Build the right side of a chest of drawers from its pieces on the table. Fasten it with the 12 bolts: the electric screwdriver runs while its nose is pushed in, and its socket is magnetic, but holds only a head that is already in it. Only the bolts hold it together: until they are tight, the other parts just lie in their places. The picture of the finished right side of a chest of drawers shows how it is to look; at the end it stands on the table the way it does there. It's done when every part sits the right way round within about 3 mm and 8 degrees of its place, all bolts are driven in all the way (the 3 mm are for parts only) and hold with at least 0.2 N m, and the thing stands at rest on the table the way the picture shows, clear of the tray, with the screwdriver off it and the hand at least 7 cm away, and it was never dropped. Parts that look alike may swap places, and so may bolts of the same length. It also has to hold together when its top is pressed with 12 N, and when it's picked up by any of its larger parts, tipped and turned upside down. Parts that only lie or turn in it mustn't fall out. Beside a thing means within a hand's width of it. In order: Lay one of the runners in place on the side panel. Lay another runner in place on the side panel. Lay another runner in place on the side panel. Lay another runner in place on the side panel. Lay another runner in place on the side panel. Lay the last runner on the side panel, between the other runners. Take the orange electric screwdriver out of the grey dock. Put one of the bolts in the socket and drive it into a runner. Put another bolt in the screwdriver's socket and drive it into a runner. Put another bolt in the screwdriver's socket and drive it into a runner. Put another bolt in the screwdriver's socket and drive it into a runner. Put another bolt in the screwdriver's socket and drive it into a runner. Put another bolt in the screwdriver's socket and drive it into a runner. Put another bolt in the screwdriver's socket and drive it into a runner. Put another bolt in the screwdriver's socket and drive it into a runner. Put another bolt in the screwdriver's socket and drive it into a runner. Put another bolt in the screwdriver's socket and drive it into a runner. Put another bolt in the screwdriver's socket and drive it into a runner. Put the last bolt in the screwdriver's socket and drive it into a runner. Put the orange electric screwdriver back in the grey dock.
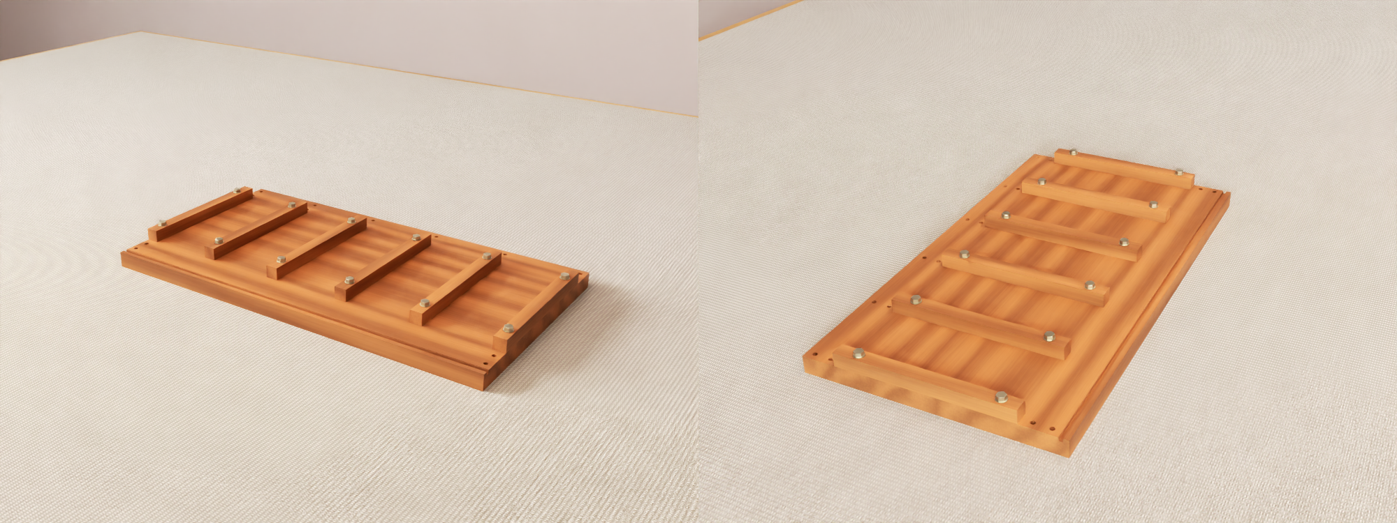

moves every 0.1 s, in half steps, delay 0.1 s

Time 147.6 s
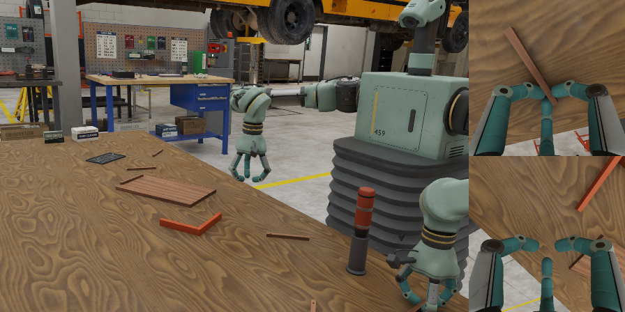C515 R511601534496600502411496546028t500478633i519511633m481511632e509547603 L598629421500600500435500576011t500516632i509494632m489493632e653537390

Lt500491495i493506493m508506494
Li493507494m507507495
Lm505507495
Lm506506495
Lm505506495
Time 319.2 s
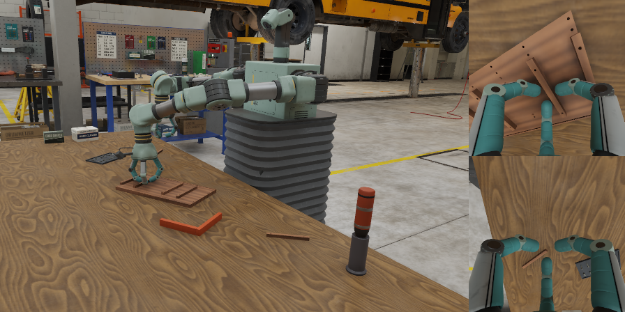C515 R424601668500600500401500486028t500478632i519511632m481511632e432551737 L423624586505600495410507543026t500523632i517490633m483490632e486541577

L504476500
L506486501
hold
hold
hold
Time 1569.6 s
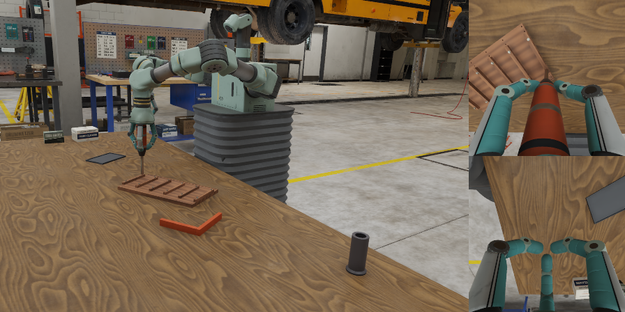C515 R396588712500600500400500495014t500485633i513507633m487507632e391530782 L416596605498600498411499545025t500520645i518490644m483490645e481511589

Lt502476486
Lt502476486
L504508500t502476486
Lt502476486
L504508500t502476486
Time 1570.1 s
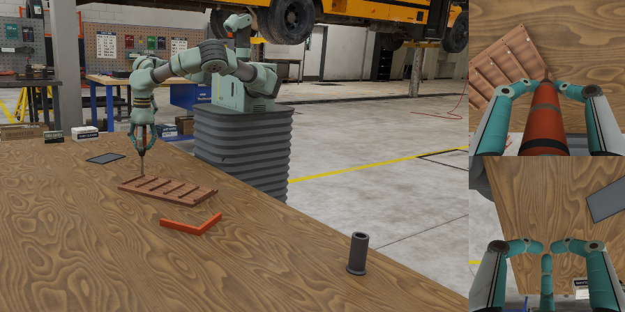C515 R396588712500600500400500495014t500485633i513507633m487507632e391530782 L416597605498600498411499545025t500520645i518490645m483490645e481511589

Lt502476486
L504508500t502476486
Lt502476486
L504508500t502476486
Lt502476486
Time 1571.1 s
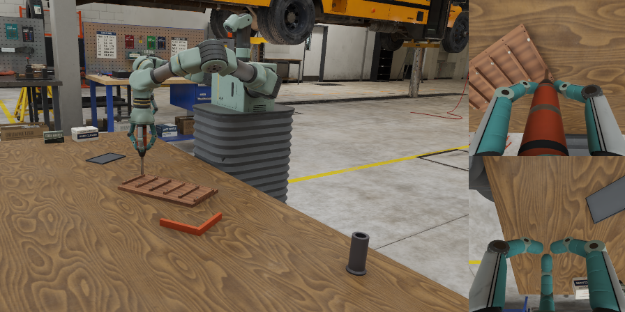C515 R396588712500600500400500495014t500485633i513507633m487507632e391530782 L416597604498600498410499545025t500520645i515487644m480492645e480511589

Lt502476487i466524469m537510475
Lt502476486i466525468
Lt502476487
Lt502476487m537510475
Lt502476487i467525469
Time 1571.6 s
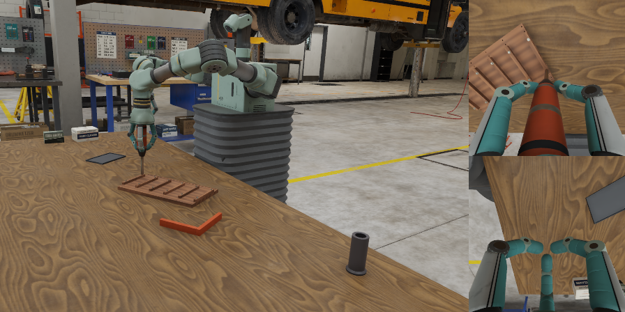C515 R396588712500600500400500495014t500485633i513507633m487507632e391530782 L416597605498600498411499545025t500520645i515487644m481492645e480511589

Lt502476486m537509475
L504506500t502476486
L504500500t502476486i467526469
L504494500t502476486m537509475
L506492499504500502500t502476486m537508475
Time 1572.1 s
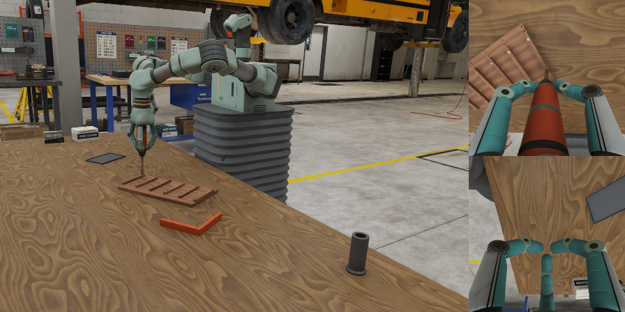C515 R396588712500600500400500495014t500485633i513507633m487507632e391530782 L416597605498600498411499545025t500520645i516488645m481492645e480511589

L508492495508500505500t502476486
L511494489511500507500t502476486i468526470
L514496483515500509500t502476486
L516498481519500512500t502476486
L518498479521500514500t501476486m537508475
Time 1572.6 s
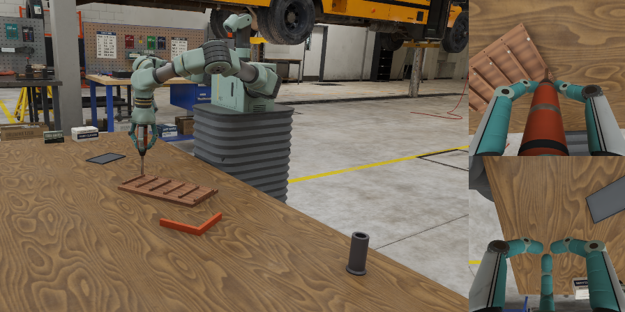C515 R396588712500600500400500495014t500485633i513507633m487507632e391530782 L417596603495600504411494545025t500521645i516488645m482491645e484512586

L518500477523500514500t501476486
L518500477523500514500t501476486i468526470
L518500477523500514500t501476486
L518502479521500514500t501476486m536508475
L516500479519500514500t501476486
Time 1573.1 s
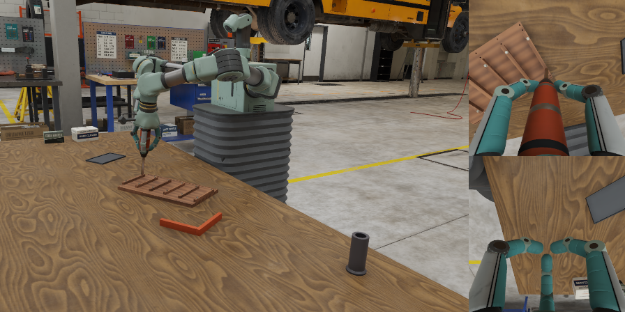C515 R396588712500600500400500495014t500485633i513507633m487507632e391530782 L419596600486598517412480543025t500521645i517489645m482490645e494517578

L516500481517500514500t501476486
L514498483515500511500t501476486
L511496487513500509500t501476486
L509490489509500507500t501476486
L507484493508500505500t502476486i466523470
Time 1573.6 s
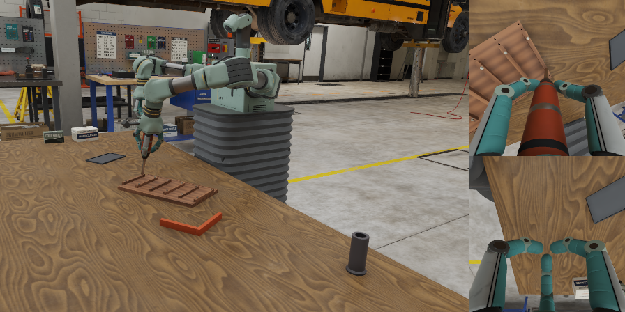C515 R396588712500600500400500495014t500485633i513507633m487507632e391530782 L421597597478593529414468539025t500521645i519491645m484489645e502523573

L506476497t502476486i465523470m534510475
L504468498t502476487
L504464500t502476487m534511476
L502462500t502476487e497480506
L502468502t502476487
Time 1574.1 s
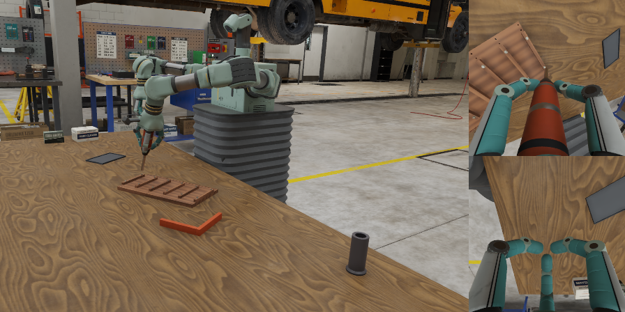C515 R396588712500600500400500495014t500485633i513507633m487507632e391530782 L422593596477592531414465539025t500521645i519491645m484488645e504522572

L502474502t502476486i464522470
Lt502476486
L504488500t502476486m533512476
Lt502476486
Lt502476486i464522469
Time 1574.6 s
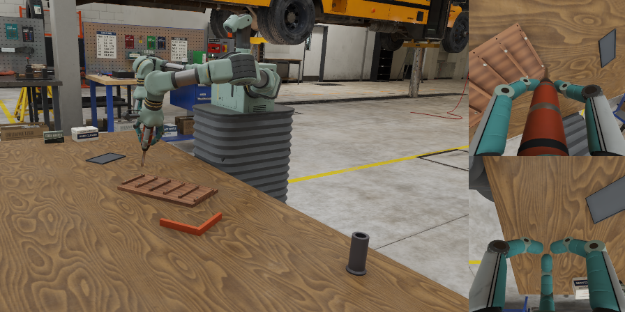C515 R396588712500600500400500495014t500485633i513507633m487507632e391531782 L422589596477592531414465539025t500521645i519491645m484489645e505520573

Lt502476486
Lt502476486
Lt502476486i464521470
Lt502476486
Lt502476486i464521469m533513476
Lt502476486
Lt502476486i463521469
Lt502476486
Lt502476486
Lt502476486
Lt502476486
Lt502476486
Lt502476486
Lt502476486m533514476
Lt502476486i463520469
Lt502476486
Lt502476486
Lt502476486
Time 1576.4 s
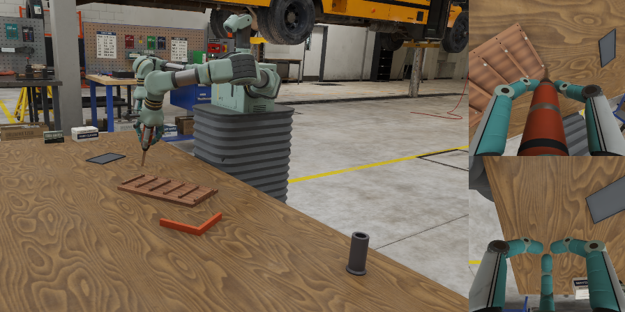C515 R396588712500600500400500495014t500485633i513507633m487507632e391531782 L422589596477592531414466539025t500521645i519490645m483489645e505520573

Lt502476486
Lt502476486
Lt502476486
Lt502476486
Lt502476486
Lt502476486
Lt502476486i462520468
Lt502476486
Lt502476486i463520469m533515476
Lt502476486
Lt502476486i462520468
Lt502476486
Lt502476486
Lt502476486m533515475
Lt502476486
Lt502476486
Lt502476486
Lt502476486
Lt502476486
Lt502476486
Lt502476486
Lt502476486
Lt502476486
Lt502476486i462519468
Lt502476486
Lt502476486
Lt502476486
Lt502476486
Lt502476486
Lt502476486m533516475
Lt502476486
Lt502476486
Lt502476486
Lt502476486
Lt502476486
Lt502476486
Lt502476486
Lt502476486
Lt502476486
Lt502476486
Lt502476486
Lt502476486
Lt502476486i461519468
Lt502476486
Lt502476486
Lt502476486
Lt502476486
Lt502476486
Lt502476486
Lt502476486
Lt502476486
Lt502476486
Lt502476486
Lt502476486
Lt502476486
Lt502476486
Lt502476486m532516475
Lt502476486
Lt502476486i461519467
Lt502476486
Lt502476486
Lt502476486
Lt502476486
Lt502476486
Lt502476486
Lt502476486
Lt502476486
Lt502476486
Lt502476486
Lt502476486
Lt502476486
Lt502476486m533517475
Lt502476486
Lt502476486
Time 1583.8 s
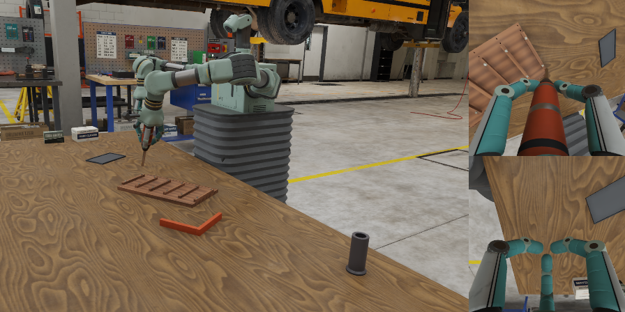C515 R396588712500600500400500495014t500485633i513507633m487507632e391531782 L422589596477592531414466539025t500521645i518490645m483490645e505520573

Lt502476486
Lt502476486
Lt502476486
Lt502476486
Lt502476486
Lt502476486
Lt502476486
Lt502476486
Lt502476486
Lt502476486
Lt502476486
Lt502476486
Lt502476486
Lt502476486
Lt502476486
Lt502476486
Lt502476486
Lt502476486
Lt502476486
Lt502476486
Lt502476486
Lt502476486
L502492502t502476486
L502488502t502476486
L508478501t502476486
L518466496t502476486
L545458486496500500500t502476486
L574456476494500497500t502476486
L605462465492500495500t502476486
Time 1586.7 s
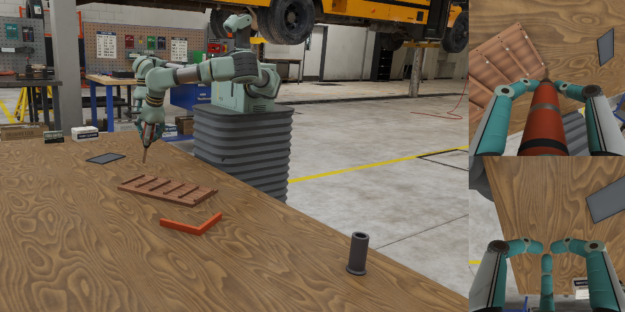C515 R396588712500600500400500495014t500485633i513507633m487507632e391531782 L424586595477592531414466539025t500521645i518490645m483490645e507518572

L628468457493500493500t502476486
L641474452493500493500t502476486e622486485
L645478448493500493500t502476486
L645480446493500493500t502476486
L645480446491502493500t502476486
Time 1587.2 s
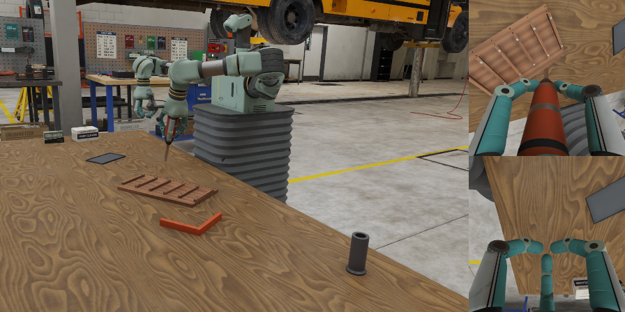C515 R396588712500600500400500495014t500485633i513507633m487507632e391530782 L447580587480594526413470540025t500521645i518490645m483490645e529514569

L643480444491502493500t502476486e622528503
L640480442491502491500t502476486
L634482437491500491500t502476486e606548509
L628482435491500491500t502476486
L624482433491500491500t502476486
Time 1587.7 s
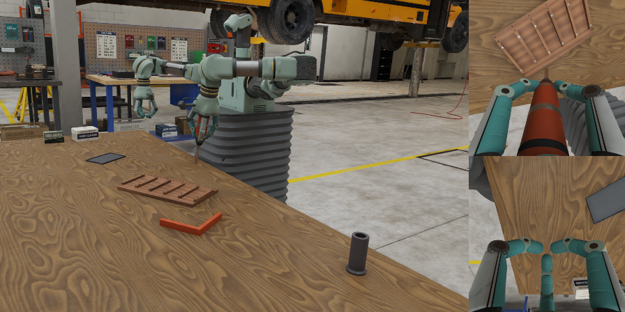C515 R396588711500600500400500495014t500485633i513507633m487507632e391530782 L474577575483596520413476542025t500521645i518490645m483490645e554519570

L621478430491500491500t502476486
L617478428491500491500t502476486
L611478425491500491500t502476486
L607478423491500491500t502476486
L605478421491500491500t502476486m533516475
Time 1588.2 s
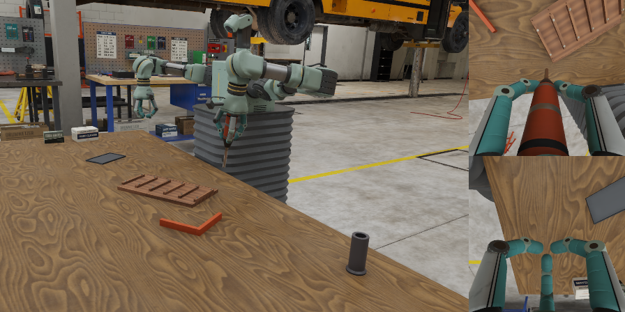C515 R396588711500600500400500495014t500485633i513507633m487507632e391531782 L498574561488598515412482543025t500521645i518490645m483490645e571529573

L602478416491500493500t502476486i461519466
L598478414491500493500t502476486
L592478410491500493500t502476486i461519467
L590478407491500491500t502476486
L587478405491500491500t502476486
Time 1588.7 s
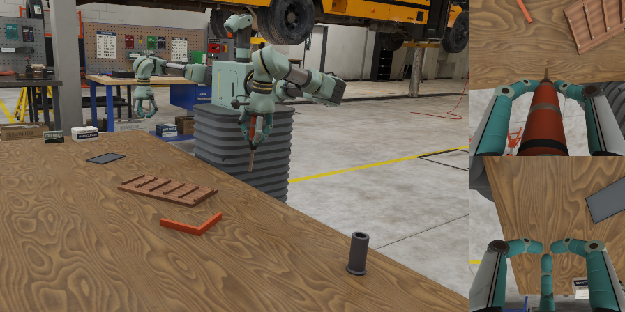C515 R396588711500600500400500495014t500485633i513507633m487507632e391531781 L517571544491599509411488544025t500521645i518490645m483490645e578535576

L585480405489500491500t502476486
L582480407489500491500t502476486
L578478410489502491500t502476486
L567478422t502476486
L554480436493500493500t502476486
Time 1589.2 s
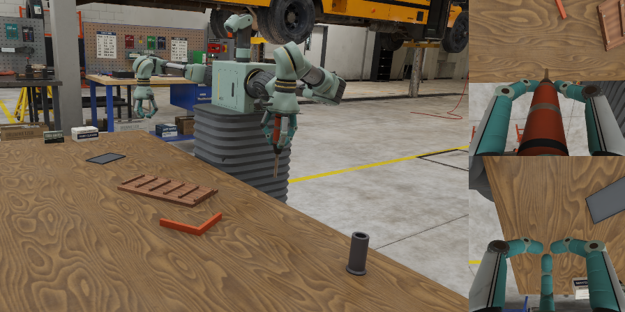C515 R396588711500600500400500495014t500485633i513507633m487507632e391531782 L533569525496600503411495544025t500521645i518490645m482490645e577533576

L536484457494500495500t502476486
L522488476t502476486
L511490491t502476486
Lt502476486
Lt502476486
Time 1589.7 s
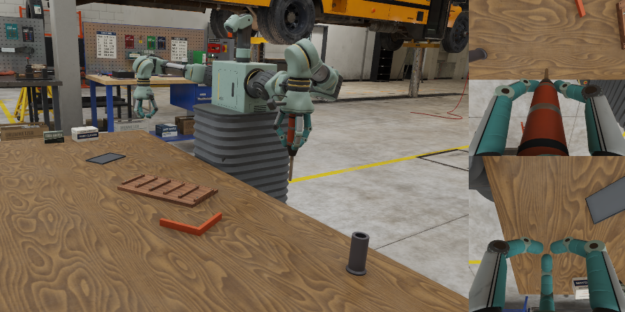C515 R396588711500600500400500495014t500485633i513507633m487507632e391531782 L541567516498600501411498545025t500521645i518490645m482490645e574530575

Lt502476486
Lt502476486
Lt502476486
Lt502476486
Lt502475486
Lt502475486 B500502500
Lt502476486i462520467 B500509500
Lt502476486 B499520500
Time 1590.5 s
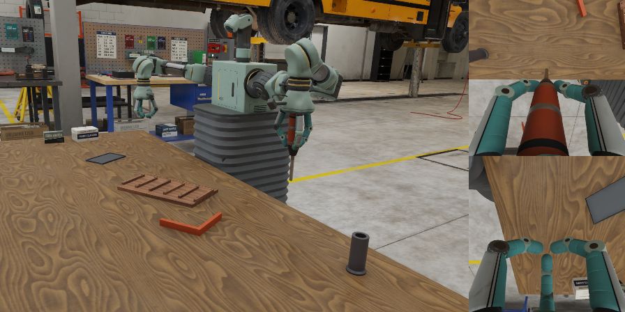C515 R396588711500600500400500495014t500485633i513507633m487507632e391531781 L541567516499600500411499545025t500521645i517490645m482490645e574530574

Lt502476486 B498532500
Lt502475486 B497542500
Lt502475486 B497551500
Lt502475486 B497558500
Lt502476486 B497563499
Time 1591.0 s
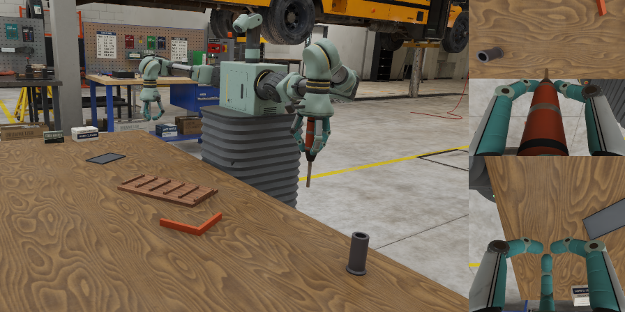C515 R406588698500600500400500494014t500485633i513507633m487507632e401530768 L551567503499600500411499545025t500521645i518490645m483490645e584530561

Lt502476486 B496566499
Lt502475486 B496566500
Lt502475486 B496563500
Lt502475486 B497559500
Lt502476486 B497553500
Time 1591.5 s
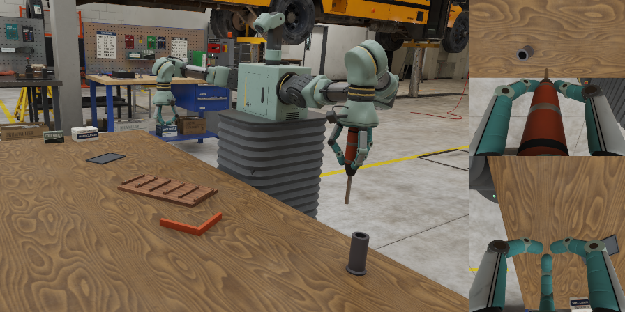C515 R427588669500600500400500495014t500485633i513507633m487507632e420531742 L572567473499600501411499545025t500521645i518490645m483490645e603530535

Lt502475486m533515475 B498544500
Lt502475486 B498534500
Lt502475486 B499523500
Lt502476486 B499512500
Lt502476486
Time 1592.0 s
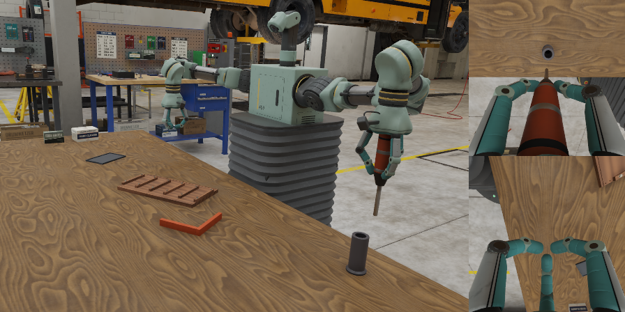C515 R438588655500600500400500495014t500485633i513507633m487507632e433531726 L582567459499600500411499545025t500521645i518490645m483490645e615530518

Lt502475486
Lt502475486
Lt502475486
Lt502475486
Lt502475486
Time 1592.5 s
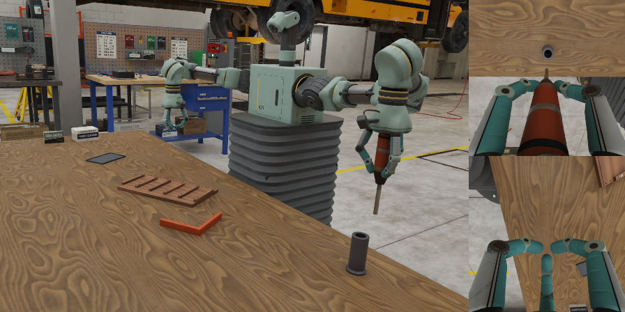C515 R438588655500600500400500495014t500485633i513507633m487507632e433531725 L582566459499600500411499545025t500521645i518490645m483490645e615530518

Lt502475486
Lt502475486
Lt502475486
Lt502475486
Lt502475486
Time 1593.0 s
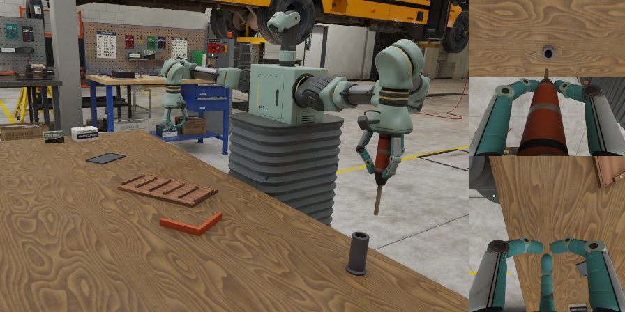C515 R438588655500600500400500495014t500485633i513507633m487507632e433531725 L582567459499600500411499545025t500521645i518490645m483490645e615530517

Lt502475486
Lt502475486
Lt502475486
Lt502475486
Lt502475486
Lt502475486
Lt502475486
Lt502475486
Lt502475486
Lt502475486
Lt502475486
Lt502475486
Lt502475486
Lt502475486
Lt502475486
Lt502475486
Lt502475486
Lt502475486
Lt502475486
Lt502475486
Lt502475486
Lt502475486
Lt502475486
Lt502475486
Lt502475486
Lt502475486m533515476
Lt502475486
Lt502475486
Lt502475486
Lt502475486
Lt502475486
Lt502475486
Lt502475486
Lt502475486
Lt502475486
Lt502475486
L500494504t502475486
L498496502t502475486
L488502499t502475486
L476510494t502475486
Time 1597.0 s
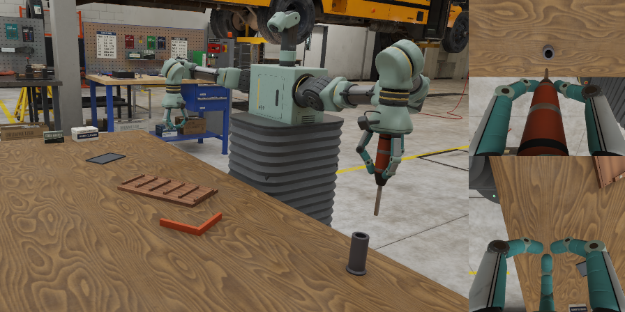C515 R438588655500600500400500495014t500485633i513507633m487507632e433531725 L582567459499600500411499545025t500521645i518490645m483490645e615530517

L467518491498500502500t502475486
L459526488t502475486
L463534489t502475486
L470542493t502475486
L482552498t502475486
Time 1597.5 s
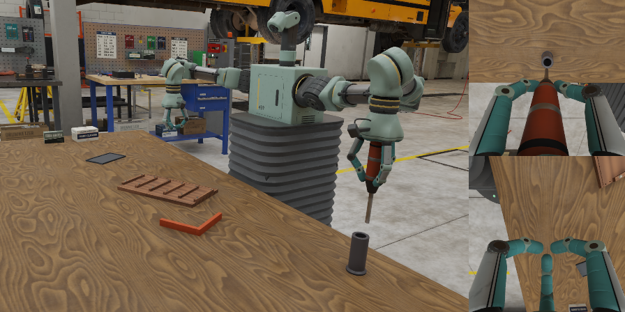C515 R438588655500600500400500495014t500485633i513507633m487507632e433531725 L576572456499600500411499545025t500521645i518490645m483490645e612529516

L492560501t502475486i462521467
L498564502t502475486
L502568502t502475486
L502566502t502475486
L502564502t502475486m533514476
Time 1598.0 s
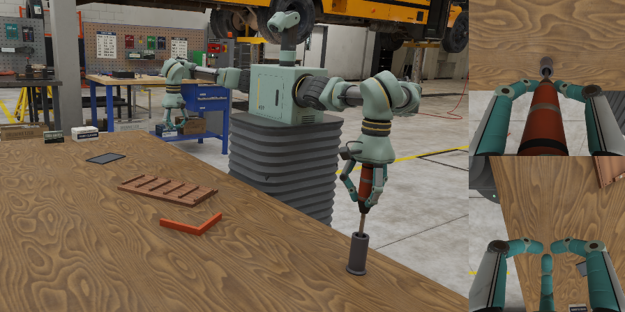C515 R438588655500600500400500495014t500485633i513507633m487507632e433531725 L574584455498600500411499545025t500521645i518490645m483490645e612532516

L500554504t502475486
L502544504t502475486i462520467
L502528504t502475486
L502514504t502475486
Lt502475486
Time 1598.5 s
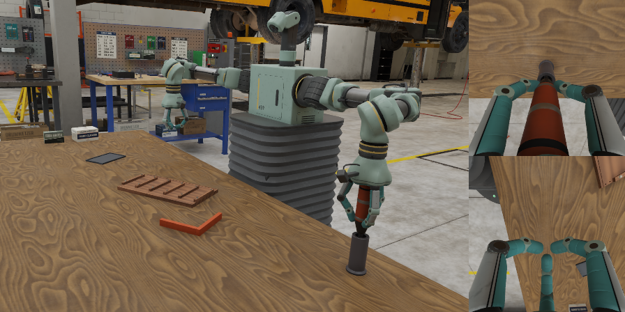C515 R438588655500600500400500495014t500485633i513507633m487507632e433531725 L574596455498600500411499545025t500521645i518490645m483490645e612535516

L500498504t502475486
Lt502475486
Lt502475486
Lt502475486
Lt502475486
Lt502475486
Lt502475486
Lt502475486
L502496502t502475486
L502500502t502475486
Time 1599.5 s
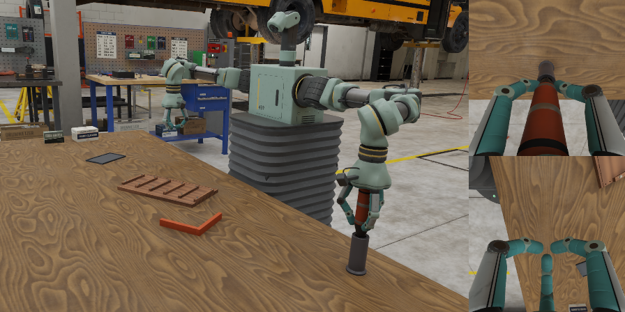C515 R438588655500600500400500495014t500485633i513507633m487507632e433531725 L574597455498600500411498545025t500521645i518490645m483490645e613536516

L502502504t502475486
L500504504t502475486
L500504504t502475486
L500504502t502475485
L500502504t502475486
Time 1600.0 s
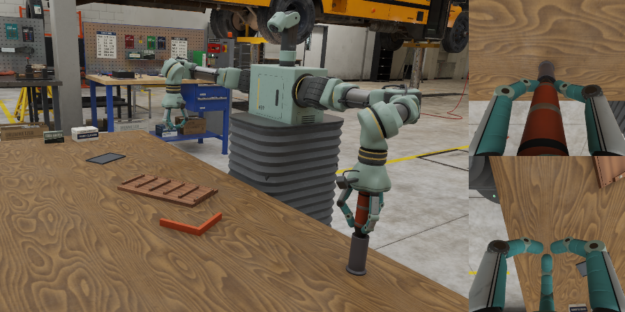C515 R438588655500600500400500495014t500485633i513507633m487507632e433531725 L574599455498600500411499545025t500521645i518490645m483490645e613536516

L500494504t502475486
Lt502475486
Lt502475486
Lt502475486
Lt502475486
Lt502475486
Lt502475486
Lt502475486
Lt502475486
Lt502475486
L502496502t501486493i476513485m520509489
Lt500499499i497501499m502501499
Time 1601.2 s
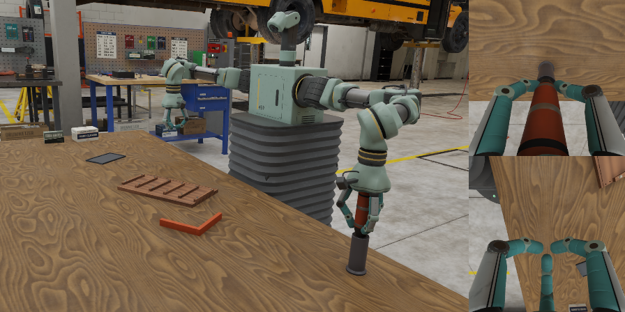C515 R438588655500600500400500495014t500485633i513507633m487507632e433531725 L574599456498600500411498545025t500521645i518490645m483490645e613536516

Lt500501500i501499500m499499500
L500494502t500502500i502499500m499499500
Lt500503500i502499500m498498500
Lt500507500i506497500m494496500
Lt500517500i516491500m485491500
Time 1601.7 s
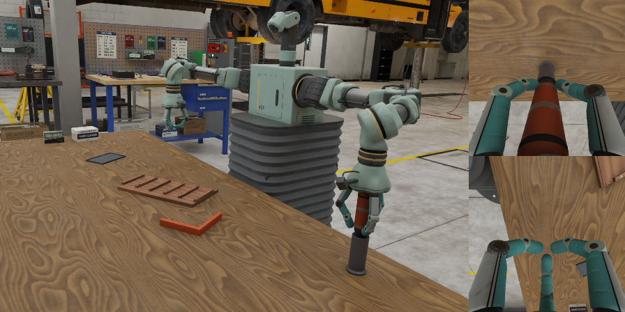C515 R438588655500600500400500495014t500485633i513507633m487507632e433531725 L573599455498600499411498545033t500525646i521488646m479488646e612536516

Lt500519501i519489501m481489501
Li514492501m486492501
hold
Lt500503500
Li501499500
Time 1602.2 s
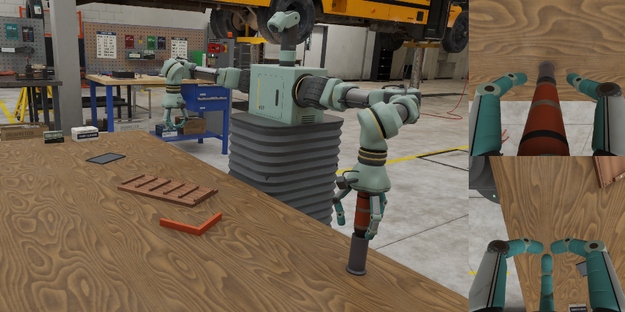C515 R438588655500600500400500495014t500485633i513507633m487507632e433531725 L573599455498600499411498545075t500546646i539478647m461477647e612536516

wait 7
L502490504
L502478502
L502456502
L500436502
L500416504
L500406504
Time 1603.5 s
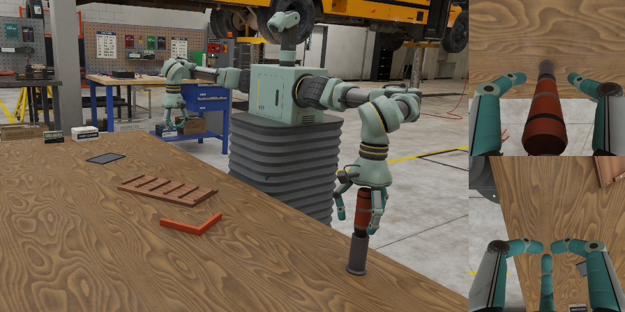C515 R438588655500600500400500495014t500485633i513507633m487507632e433531725 L574596455498600499411498545076t500546646i540477647m460477647e613535516

L500400502
L500398502
L500396502
L500398504
L502406504
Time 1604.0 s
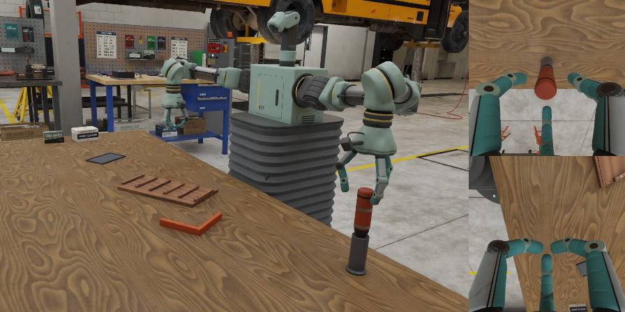C515 R438588655500600500400500495014t500485633i513507633m487507632e433531725 L574576455498600499411498545076t500546646i540477647m460477647e610530515

L502420504
L502444504
L500464504
hold
hold
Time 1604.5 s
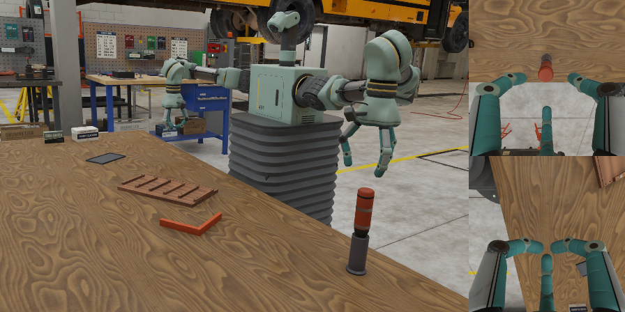C515 R438588655500600500400500495014t500485633i513507633m487507632e433531725 L574562455498600499411498545076t500546646i540477647m460477647e607524515

hold
hold
hold
hold
hold
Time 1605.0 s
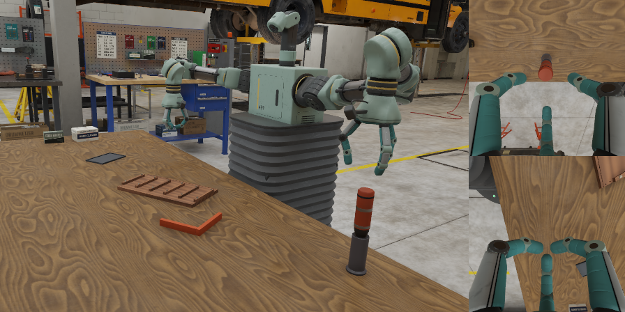C515 R438588655500600500400500495014t500485633i513507633m487507632e433531725 L573562455498600499411498545076t500546646i540477647m460477647e607524515

hold
hold
hold
hold
hold
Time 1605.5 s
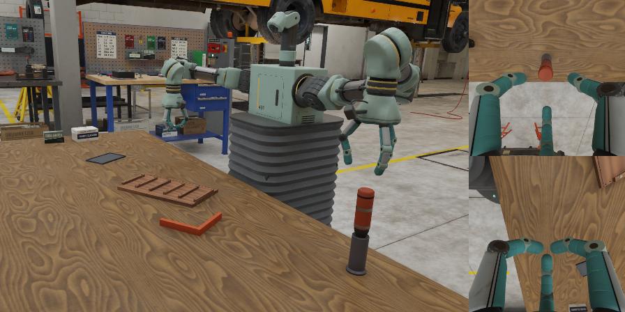C515 R438588655500600500400500495014t500485633i513507633m487507632e433531725 L573561455498600499411499545076t500546646i540477647m460477647e607524515

done
